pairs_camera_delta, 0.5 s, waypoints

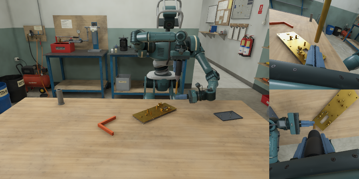R 277 -123 1130, 0 93 37, -100 2 -5, 37. L 287 51 1198, -97 7 24, 20 -36 91, 2. Base. Camera 1347, 0 -93 -37

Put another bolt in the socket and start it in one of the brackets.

R: position x=+0 y=-1 z=+0 grip=-10 | L: position x=-1 y=-5 z=-3 rotation rx=-0.1 ry=+0.1 rz=-0.1 grip=-2 | base forward=+0 left=+0 turn_left=+0.0
